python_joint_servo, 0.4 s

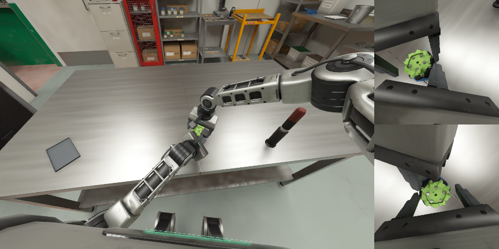R joints 90 11 -122 77 98 -50 -96, 481 -15 39, 6 14 -99, 34 93 16, 89. L joints 2 3 -39 102 -6 -50 161, 440 -41 22, 69 -41 -60, -70 -59 -40, 0. Torso joints 409. Base. Head 5 50. Camera 116 7 518, 64 6 -77, 9 -100 0
right.servo_j([1.564, 0.188, -2.124, 1.348, 1.714, -0.873, -1.676])
right.gripper.move(0.089)
left.servo_j([0.038, 0.050, -0.679, 1.786, -0.098, -0.872, 2.812])
left.gripper.move(0.000)
torso.move(0.409)
base.move(0.000, 0.000, 0.000)
head.move(0.088, 0.874)

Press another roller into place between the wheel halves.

right.servo_j([1.564, 0.187, -2.116, 1.351, 1.717, -0.867, -1.675])
right.gripper.move(0.087)
left.servo_j([0.048, 0.053, -0.681, 1.775, -0.080, -0.863, 2.805])
left.gripper.move(0.001)
